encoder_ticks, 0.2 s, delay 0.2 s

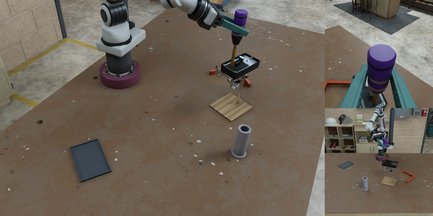R joints 23 10 113 60 63 51, 470 8 341, 68 57 -46, 64 -77 0, 37. Camera 682 -855 767, -37 66 -66, 87 49 1
2309,2159,3337,2736,2764,2631,37

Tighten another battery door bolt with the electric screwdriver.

2318,2163,3291,2676,2820,2657,27
